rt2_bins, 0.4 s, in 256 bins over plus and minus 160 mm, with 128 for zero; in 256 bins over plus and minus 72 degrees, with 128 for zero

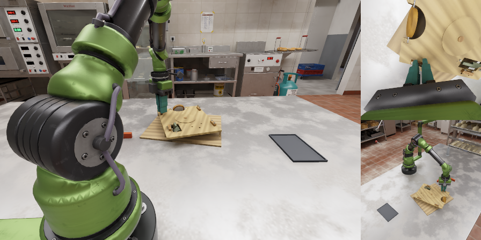R 480 -64 59, 0 0 -100, -78 -62 0, 12. Camera -174 -122 314, 90 -2 -43, -3 -100 -1

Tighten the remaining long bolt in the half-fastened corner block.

0 128 128 128 128 128 128 202
